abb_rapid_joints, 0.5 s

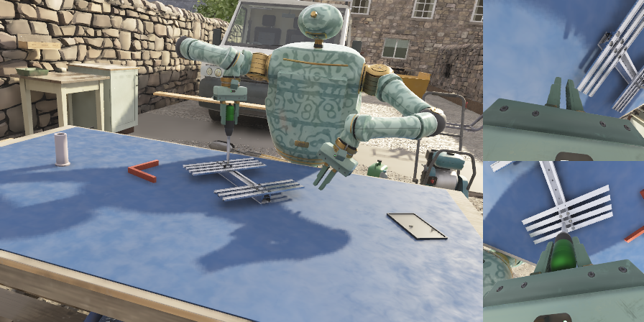R joints 119 57 -105 125 -112 96 -7, 425 -225 196, 4 7 -100, 70 -72 -2, 34. L joints 77 41 -76 94 -118 83 11, 533 134 70, 3 -40 -92, -25 -89 38, 11. Torso joints 257. Base. Camera 1591 231 457, -90 -31 -31, -35 93 9
T_ROB_R: MoveAbsJ [119.3,57.5,-105.4,125.3,-111.7,95.9,-6.9], vmax, fine, tool0;
T_ROB_R: g_MoveTo 34.2;
T_ROB_L: MoveAbsJ [76.7,40.7,-76.1,94.1,-118.5,82.6,10.7], vmax, fine, tool0;
T_ROB_L: g_MoveTo 11.3;
Set_torso [257.2];
Set_base [0.0,0.0,0.0];

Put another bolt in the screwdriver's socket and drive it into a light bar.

T_ROB_R: MoveAbsJ [119.5,57.0,-105.6,125.1,-111.9,96.4,-6.9], vmax, fine, tool0;
T_ROB_R: g_MoveTo 24.5;
T_ROB_L: MoveAbsJ [78.8,50.7,-76.8,90.8,-122.9,92.6,31.9], vmax, fine, tool0;
Set_base [0.0,0.2,0.0];
